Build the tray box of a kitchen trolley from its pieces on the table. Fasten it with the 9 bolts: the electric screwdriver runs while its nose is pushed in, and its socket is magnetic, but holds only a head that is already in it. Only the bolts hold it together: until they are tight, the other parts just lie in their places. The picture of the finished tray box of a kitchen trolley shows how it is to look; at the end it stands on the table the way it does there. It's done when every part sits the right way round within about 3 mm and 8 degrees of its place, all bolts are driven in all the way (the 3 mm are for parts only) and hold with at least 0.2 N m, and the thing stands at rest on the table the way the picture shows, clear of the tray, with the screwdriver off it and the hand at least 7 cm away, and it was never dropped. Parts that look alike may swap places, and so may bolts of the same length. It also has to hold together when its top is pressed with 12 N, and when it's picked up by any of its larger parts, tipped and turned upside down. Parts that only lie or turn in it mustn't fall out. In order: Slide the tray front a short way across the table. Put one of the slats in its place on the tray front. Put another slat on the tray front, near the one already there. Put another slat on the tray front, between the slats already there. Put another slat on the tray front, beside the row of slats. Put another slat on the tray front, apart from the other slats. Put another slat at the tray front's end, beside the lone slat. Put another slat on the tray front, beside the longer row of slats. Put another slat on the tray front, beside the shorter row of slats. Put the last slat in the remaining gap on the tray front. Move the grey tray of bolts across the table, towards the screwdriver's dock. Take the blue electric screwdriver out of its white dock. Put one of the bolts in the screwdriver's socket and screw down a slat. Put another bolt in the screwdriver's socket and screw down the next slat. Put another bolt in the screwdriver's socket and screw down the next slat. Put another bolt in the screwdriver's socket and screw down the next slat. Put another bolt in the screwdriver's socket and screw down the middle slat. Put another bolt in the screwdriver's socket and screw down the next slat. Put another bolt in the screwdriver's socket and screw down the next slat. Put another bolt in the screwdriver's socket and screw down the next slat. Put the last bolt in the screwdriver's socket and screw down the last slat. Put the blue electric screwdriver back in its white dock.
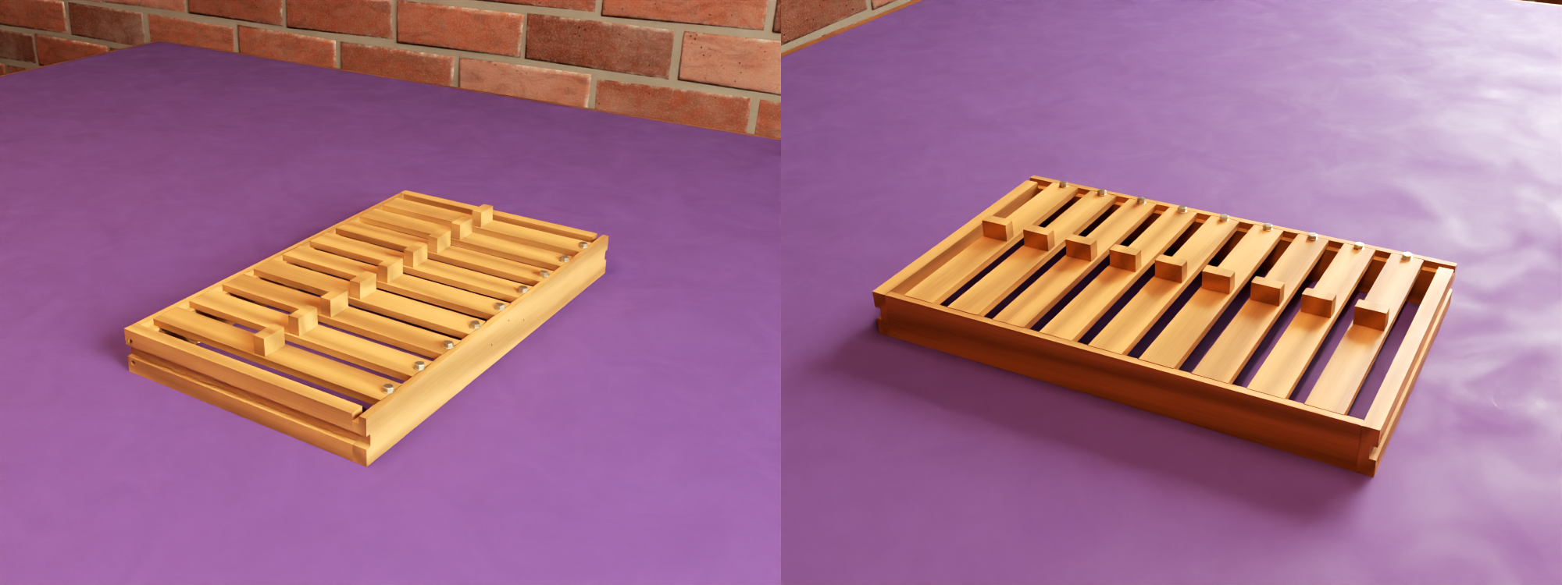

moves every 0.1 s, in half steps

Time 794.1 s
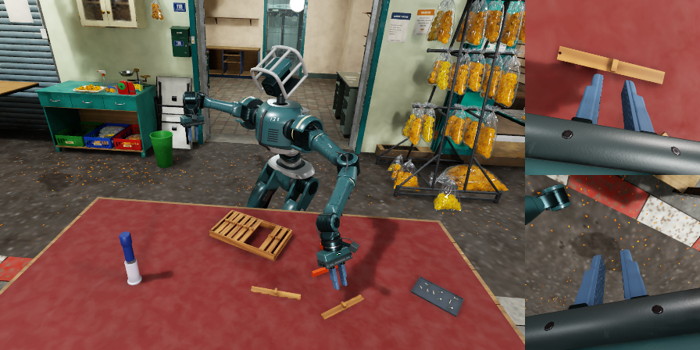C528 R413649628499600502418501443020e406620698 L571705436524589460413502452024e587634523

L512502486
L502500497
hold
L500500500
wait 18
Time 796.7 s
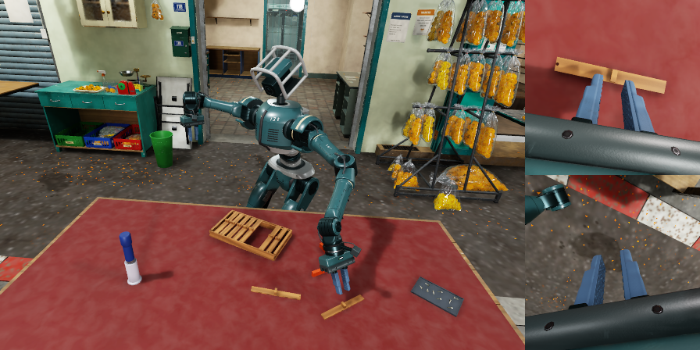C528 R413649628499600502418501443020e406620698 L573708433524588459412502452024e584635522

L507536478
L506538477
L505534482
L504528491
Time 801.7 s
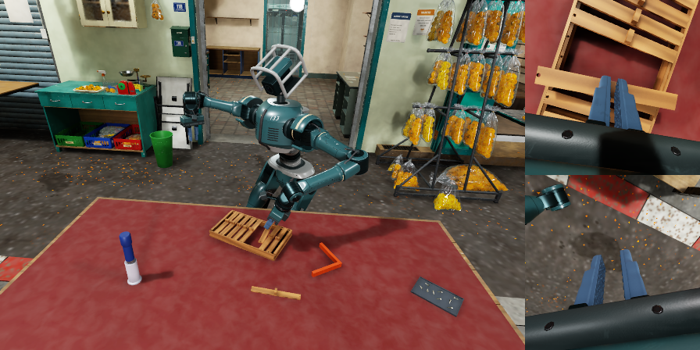C528 R413649628499600503418501443020e406620699 L510700506461590520539497592007e597632528

L475526534497526515500
L486522520499514509500
L495514507
L500508500500502500500
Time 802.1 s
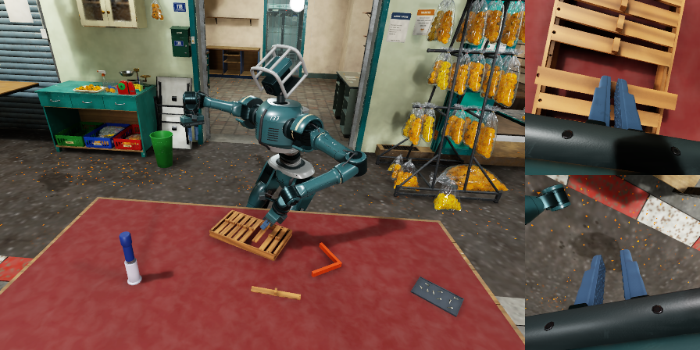C528 R413649628499600502418501443020e406620699 L507704510457588522547500588007e595633527

hold
hold
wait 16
L500502500
L500504500501500498500
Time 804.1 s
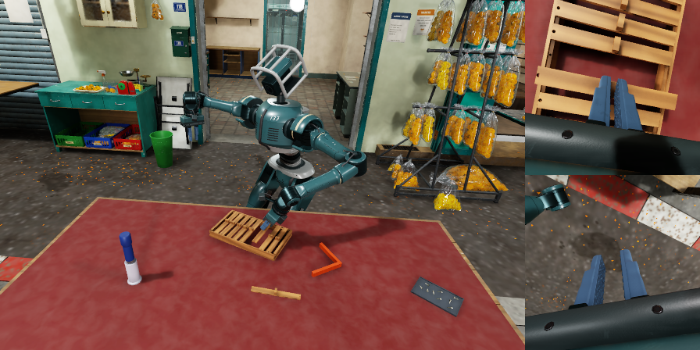C528 R413649628499600502418501443020e406620699 L507705509458588523548500588007e595633527

L499510497
L499514497501500496500
L501516498
L500518500501498498500
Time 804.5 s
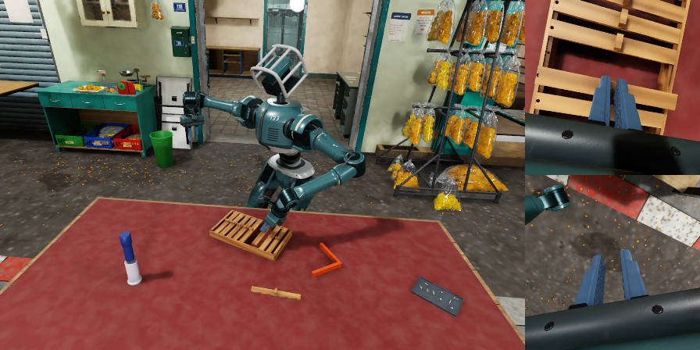C528 R413649628499600502418501443020e406620699 L507707509460589523548498588007e593634526

L500516500
L500512500501500498500
L500508500
hold
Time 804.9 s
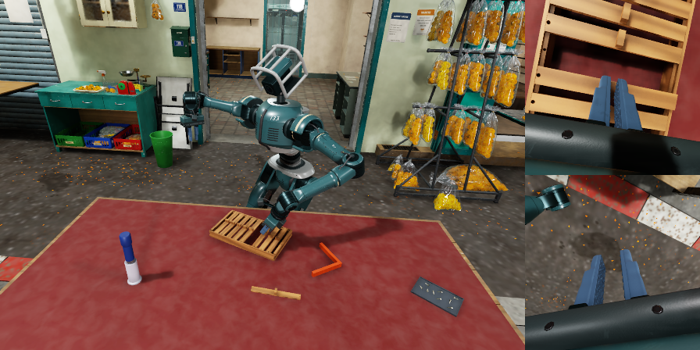C528 R413649628499600502418501443020e406620699 L507710509461589524547497588007e592635526

L499502497
hold
L499500497
L499500497
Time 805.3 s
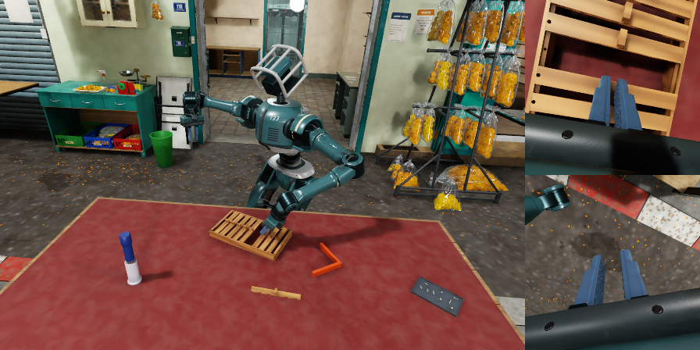C528 R413649628499600502418501443020e406620699 L507710509461589524547498588007e592635526

L499502497499500502500
L499504497496500502500
L498506499496500502500
L498506499496500502500
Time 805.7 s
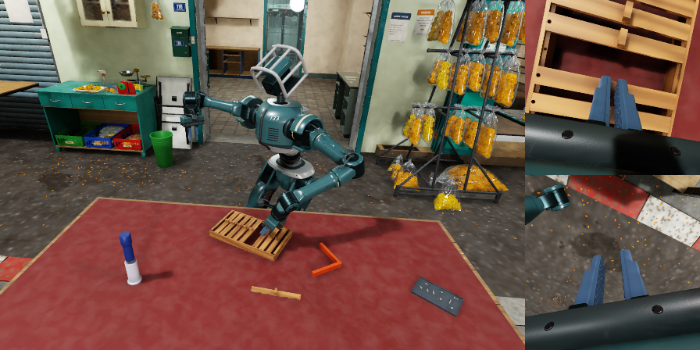C528 R413649628499600502418501443020e406620699 L507711509459589522547500588007e593635526

L498506499
hold
L500504500
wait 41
L500504500500500500514
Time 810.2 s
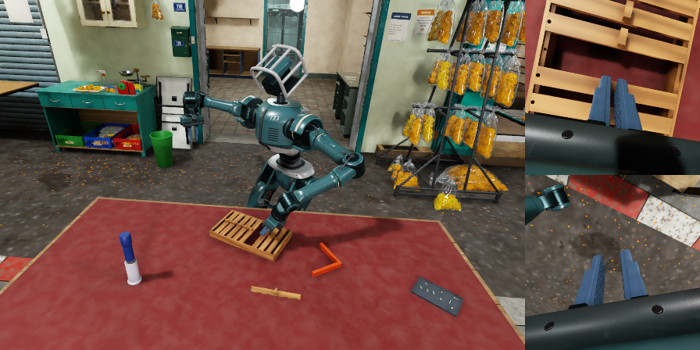C528 R413649628499600502418501443020e406620699 L507711508459588521547501588007e593635526

hold
hold
hold
hold
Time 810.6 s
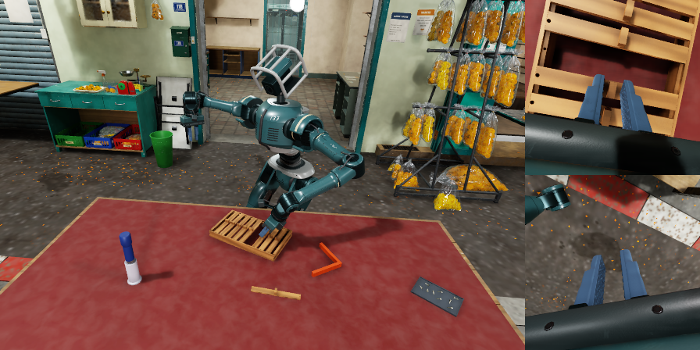C528 R413649628499600502418501443020e406620699 L507712508458588521547501588021e593635526

L500496500
L500488500
L503478492499494497500
L504470481502486494503
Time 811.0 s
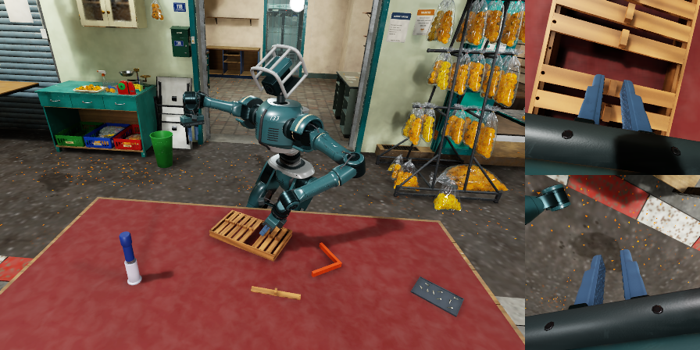C528 R413649628499600502418501443020e406620699 L507708507459589520545500590021e594635526

L506470463505472489500
L512478443507456483500
L515488428507444478500
L515496421507438476500
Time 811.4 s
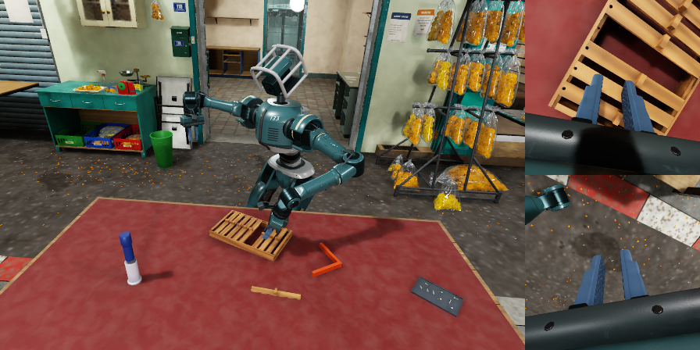C528 R413649628499600502418501443020e406620699 L510704495466593512511492599024e592634526

L516500416506436477500
L515500414504434481500
L515500414500432483500
L515500411498430484500e461494486
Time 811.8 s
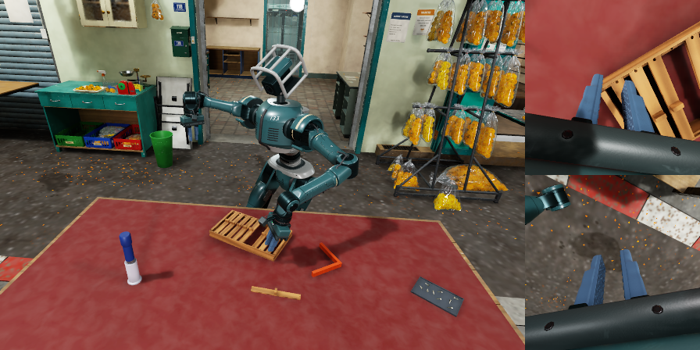C528 R413649628499600502418501443020e406620699 L514704478477597499462491592024e585634523

L515500411499430487500
L516500412497430491500
L516502412494430491500
L518498410491430492500
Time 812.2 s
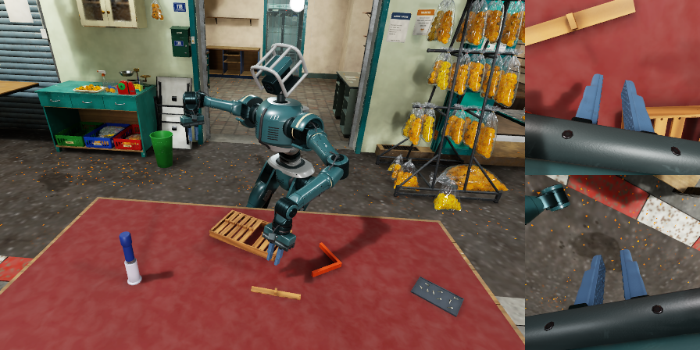C528 R413649628499600503418501443020e406619699 L517704460487598488420497560024e576634520

L516498416491434496500
L516498424489440498500
L513500441491454499500
L509500462493468500500
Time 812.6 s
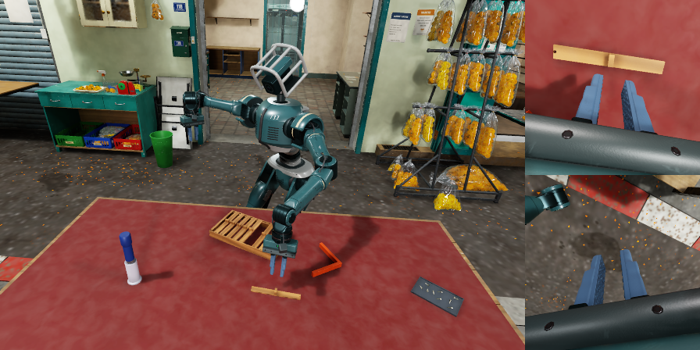C528 R413649628499600502418501443020e407619699 L519703446496598479403501525024e564635518

L505500479496482499500
hold
hold
hold
hold
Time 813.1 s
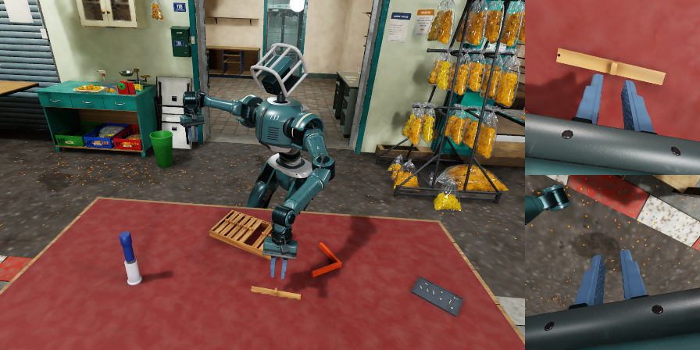C528 R413649628499600502418501443020e407619699 L520703445497597477402502520024e562635518

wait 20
L500502500
L499508497
L499514494
L497526491
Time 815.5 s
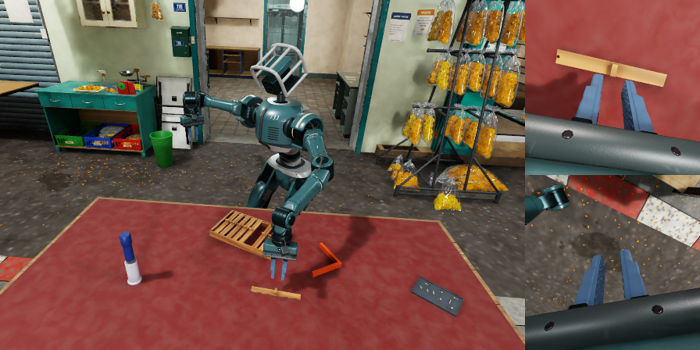C528 R413649628499600502418501443020e407619699 L520705444497597477402502520024e561636518

L495536487
L495544487
L495544487500502500500
L497536491
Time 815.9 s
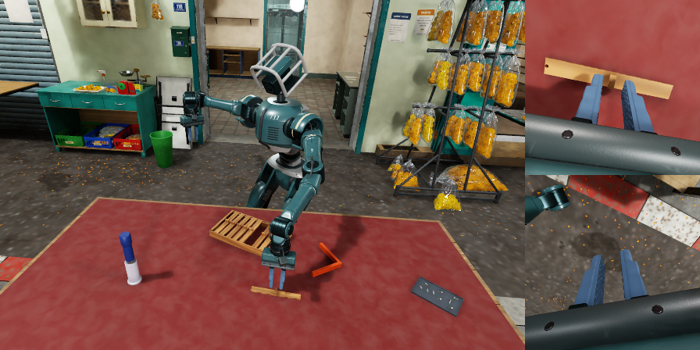C528 R413649628499600502418501443020e406619699 L519713441497597478402501520024e551642519

L498526496
L500516500
L502510501
L500504500
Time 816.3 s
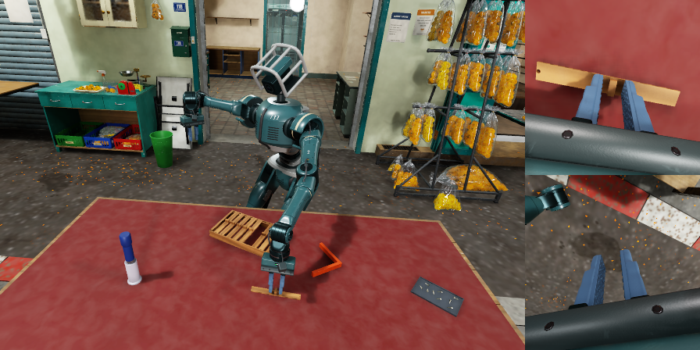C528 R413649628499600502418501443020e407619699 L518718441497597477402502520024e547644520

hold
hold
L500500500500500500476
hold
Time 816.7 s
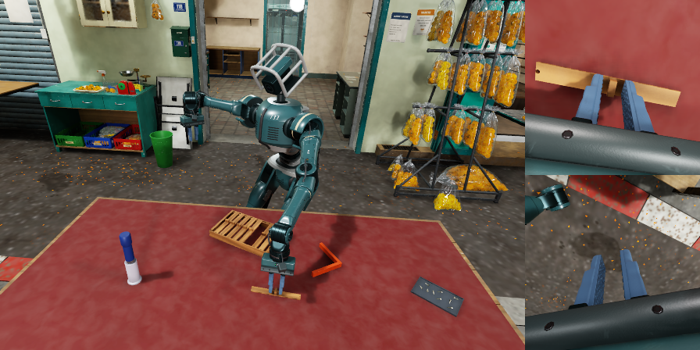C528 R413649628499600502418501443020e406619699 L518718441497597477402501521019e547645520

hold
hold
hold
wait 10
L500496500
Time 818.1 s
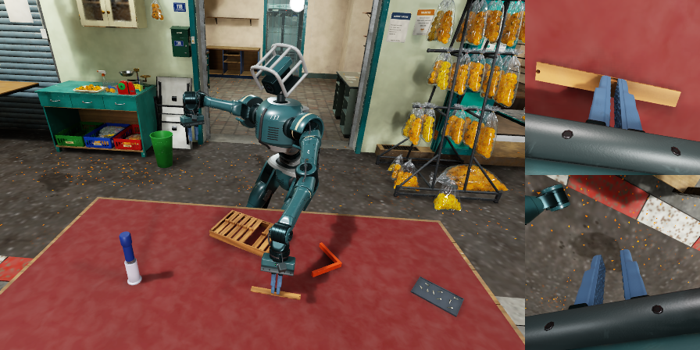C528 R413649628499600502418501443020e406619699 L518718441497597477402501521007e547645520

L500490500
L499476502500502500500
L497460508500506500500
L496446519501514498500
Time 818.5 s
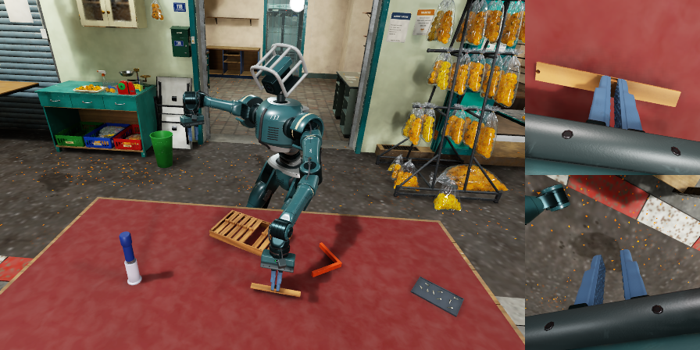C528 R413649628499600503418501443020e406619699 L518713442496597477403502522007e552641519

L495436533504522498500
L490442547505532496500
L488454564508544496500
L483472578509554494500
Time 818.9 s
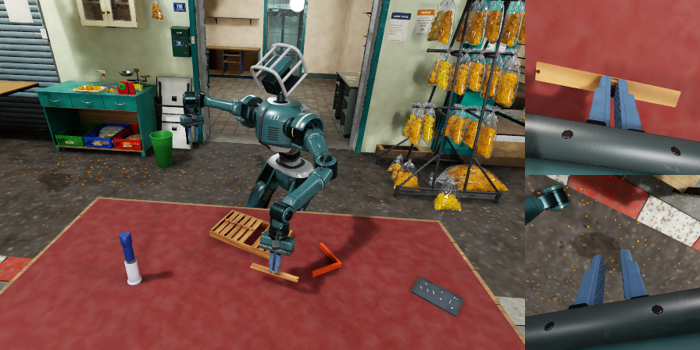C528 R413649628499600502418501443020e407619699 L516701451494598481411503545007e566634518

L482488587509560494500
L479498592508566496500
L479502592508566498500
L479504592507566500500
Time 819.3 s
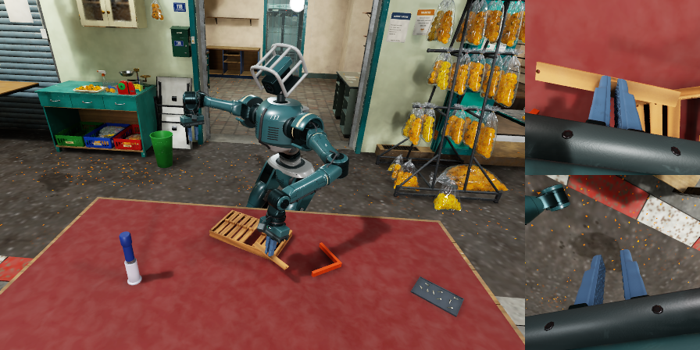C528 R413649628499600503418501443020e406619699 L513699469491599490440503580007e576633520

L477502591506566502500
L475498590507568505500
L475496590507568505500
L475498590504566505500
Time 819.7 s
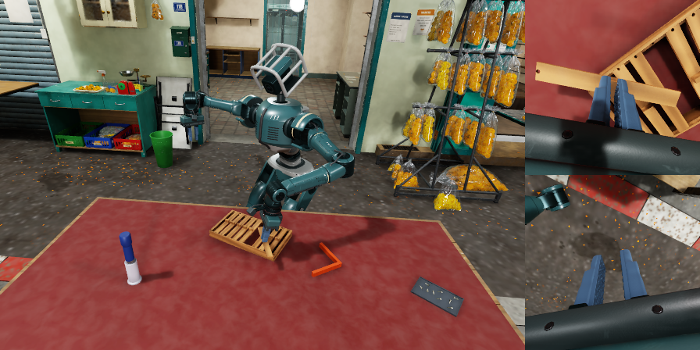C528 R413649628499600503418501443020e406619699 L508699487486599499486499599007e581633521

L474500591503566507500e511494502
L476504588503564509500
L480508583502558511500
L484516569502546508500
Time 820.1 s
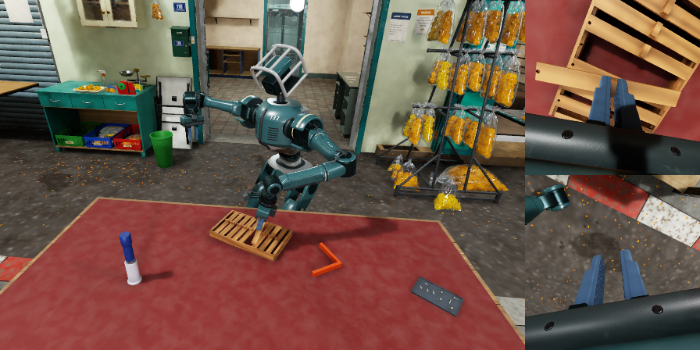C528 R413649628499600502418501443020e406619699 L503700505481598508532499595007e583632522

L488522550501534506500
L491520530501522506500
L497516515
L499510504
